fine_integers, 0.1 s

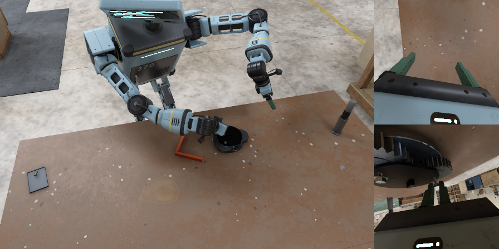R 548 153 61, -35 69 -64, -90 -43 2, 14. L 560 436 116, 27 43 -86, 85 -53 1, 101. Base. Camera 1313 -437 1078, -61 32 -73, 47 88 -1
54802,15277,6097,-21105,13419,10133,1357,55956,43585,11580,-24527,-13716,-6780,10128,0,0,0

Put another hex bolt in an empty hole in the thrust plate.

54833,14978,5982,-20186,12826,11216,0,55951,43595,11586,-24577,-13727,-6736,10128,-5,-1,1
